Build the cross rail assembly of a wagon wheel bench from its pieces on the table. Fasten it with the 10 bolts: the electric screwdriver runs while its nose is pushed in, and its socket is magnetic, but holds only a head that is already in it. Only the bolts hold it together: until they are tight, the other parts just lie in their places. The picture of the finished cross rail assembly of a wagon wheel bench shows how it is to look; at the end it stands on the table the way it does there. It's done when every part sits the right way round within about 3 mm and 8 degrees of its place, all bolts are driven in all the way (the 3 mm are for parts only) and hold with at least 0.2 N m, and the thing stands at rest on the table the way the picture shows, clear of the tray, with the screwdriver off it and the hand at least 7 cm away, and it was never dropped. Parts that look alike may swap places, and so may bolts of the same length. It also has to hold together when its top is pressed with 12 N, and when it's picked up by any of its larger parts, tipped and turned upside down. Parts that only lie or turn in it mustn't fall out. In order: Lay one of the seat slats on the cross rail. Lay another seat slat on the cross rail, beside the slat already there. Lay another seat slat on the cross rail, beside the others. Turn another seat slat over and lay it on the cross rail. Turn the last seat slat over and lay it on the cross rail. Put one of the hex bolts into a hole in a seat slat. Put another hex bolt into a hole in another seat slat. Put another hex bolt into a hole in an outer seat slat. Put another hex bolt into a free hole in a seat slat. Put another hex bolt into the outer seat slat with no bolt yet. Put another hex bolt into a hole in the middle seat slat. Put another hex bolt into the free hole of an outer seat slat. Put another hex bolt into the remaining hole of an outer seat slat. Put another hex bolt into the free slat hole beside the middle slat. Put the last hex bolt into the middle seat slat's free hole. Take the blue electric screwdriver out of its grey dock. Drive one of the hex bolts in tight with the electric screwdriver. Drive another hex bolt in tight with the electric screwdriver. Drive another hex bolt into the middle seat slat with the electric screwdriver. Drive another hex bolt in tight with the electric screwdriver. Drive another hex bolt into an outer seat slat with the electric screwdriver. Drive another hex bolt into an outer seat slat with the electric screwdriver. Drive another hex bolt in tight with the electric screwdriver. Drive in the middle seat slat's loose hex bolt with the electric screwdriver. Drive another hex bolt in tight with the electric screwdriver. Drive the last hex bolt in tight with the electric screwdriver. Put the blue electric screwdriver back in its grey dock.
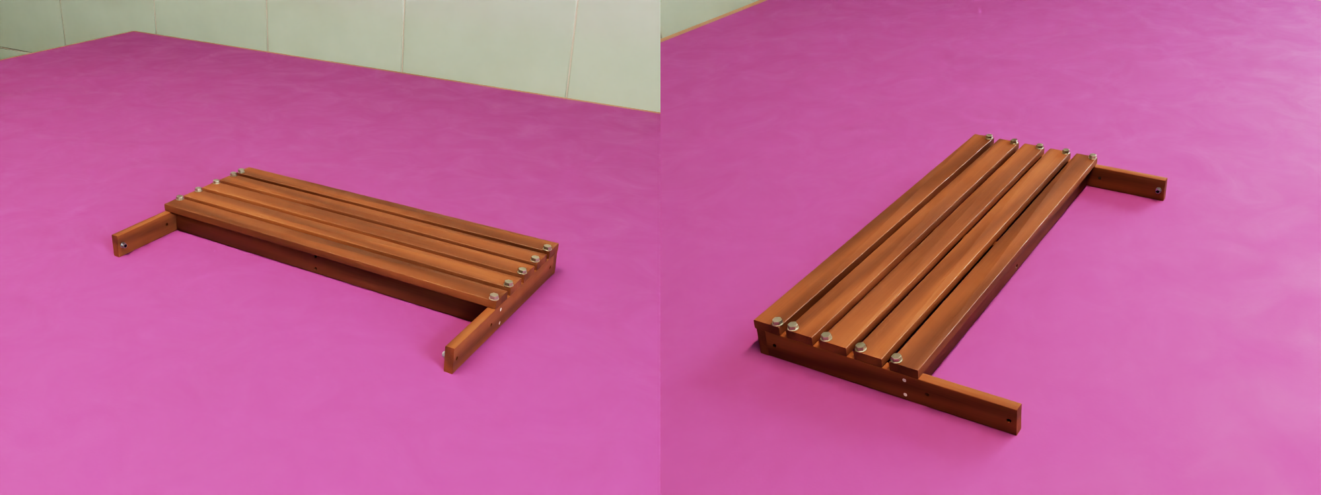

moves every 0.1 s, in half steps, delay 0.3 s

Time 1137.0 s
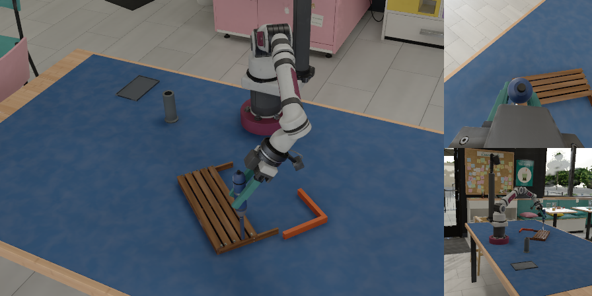C538 R492741508443582491485500599030

hold
hold
hold
hold
hold
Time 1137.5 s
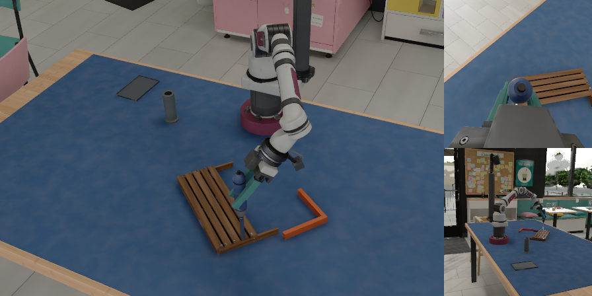C538 R493741508443581491485500599030

hold
hold
hold
hold
hold
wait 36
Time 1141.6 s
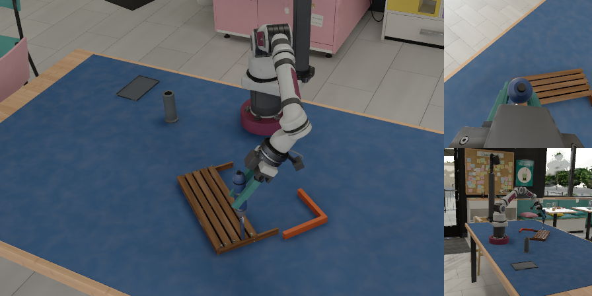C538 R493741508443581491485500599030

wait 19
R500504500
R500498500
R496494504496500496500
R482500516486500484500
R470506528476500474500
R466510534474502472500
R466512534476502474500
R466516534478500474500
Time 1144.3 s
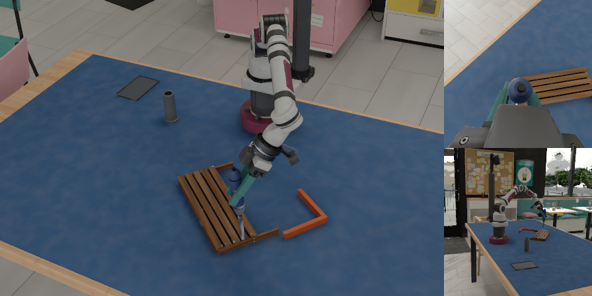C538 R489741511452586482485512598030

R470516532480500476500
R476512524486500484500
R486502514490500490500
R494488506496500494500
R500482500500500498500
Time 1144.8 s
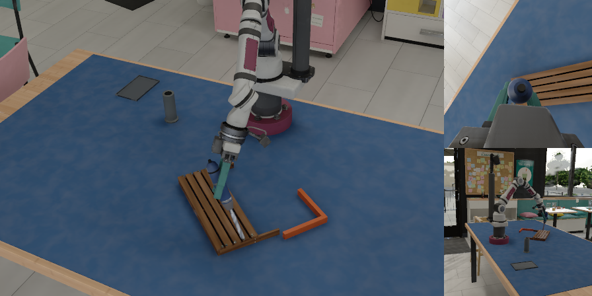C538 R481745519474589462491537593030

R506482496504500504500
R512484492506496510500
R520486486510494516500
R528484480516492520500
R534482476518490524500
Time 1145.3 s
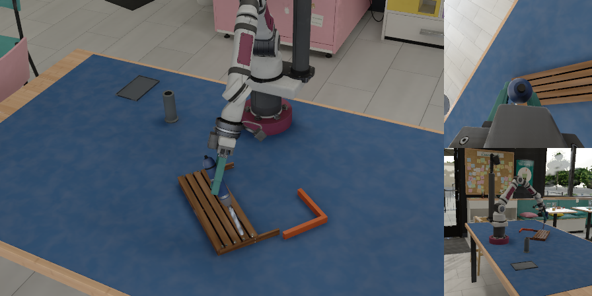C538 R482741519471589464488534593030

R538484476520490526500
R540486476520490526500
R540488476518490524500
R536490478516492522500
R530494482512494518500
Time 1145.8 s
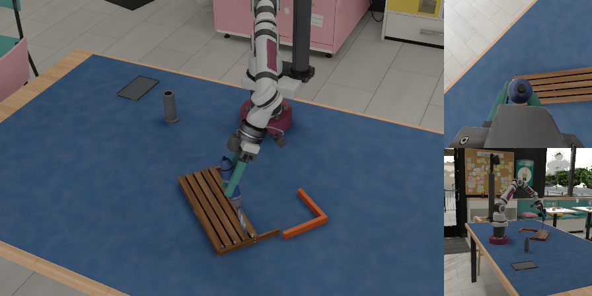C538 R492737513454586477475512596030

R520496488508494512500
R512498494506496506500
hold
R502498498
hold
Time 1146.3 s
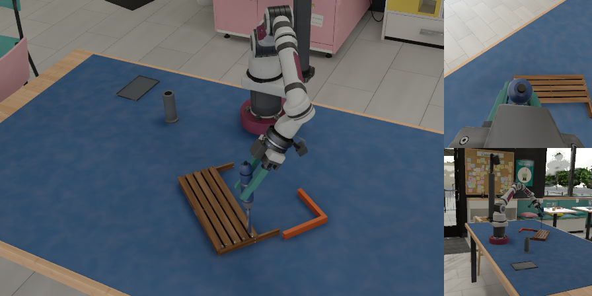C538 R497737510445581482470500595030

hold
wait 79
R500500500500498502500
R502498498500486502500
R504498494500472500500
R506498492500466498500
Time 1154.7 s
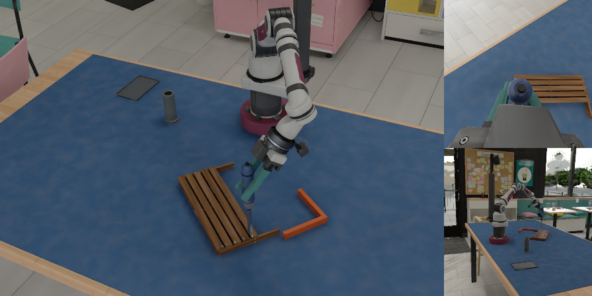C538 R498737509444581481468500595030

R506498492500466498500
R504498492500466500500
R504498492500468500500
R504498496500480500500
hold
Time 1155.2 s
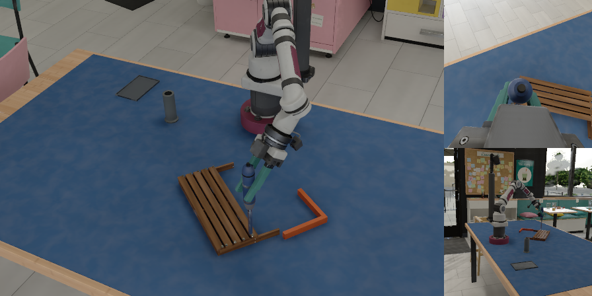C538 R499737507452581467443500582030

hold
R500498500
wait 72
R504500502
R508504506
R506504506
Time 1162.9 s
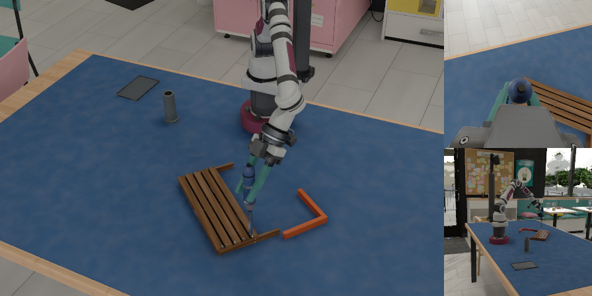C538 R499737507455581463436500577030

R504504504
hold
R500502500
R500504500
R500504500
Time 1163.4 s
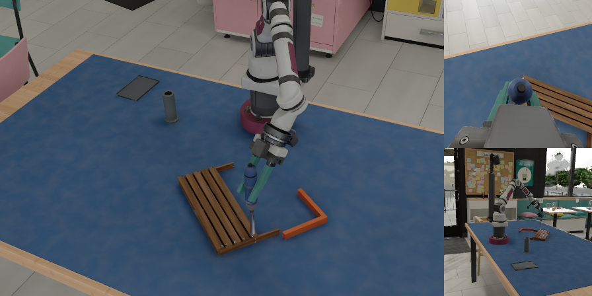C538 R500738508455581463436500577030

R500502500
R500502500
R500502500
hold
R500500500
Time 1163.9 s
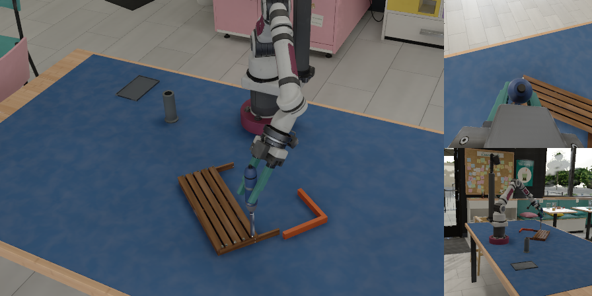C538 R500739508455581463436500577030

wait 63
R500502500
R500504500
R500506500
R500508500
hold
hold
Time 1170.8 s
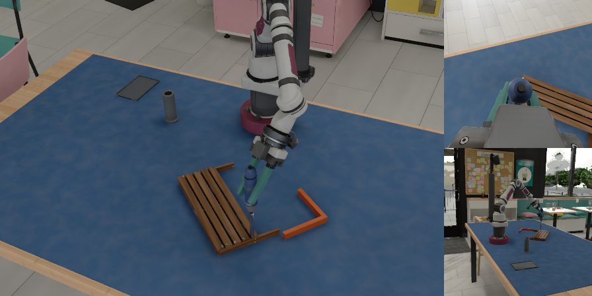C538 R500739508455581463436500577030

R500506500
hold
R500508500
hold
hold
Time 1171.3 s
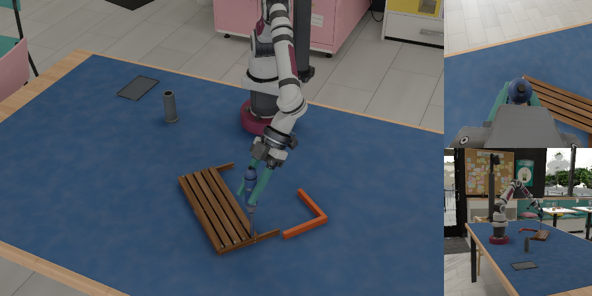C538 R500740508455581463436500577030

hold
hold
hold
R500508500
hold
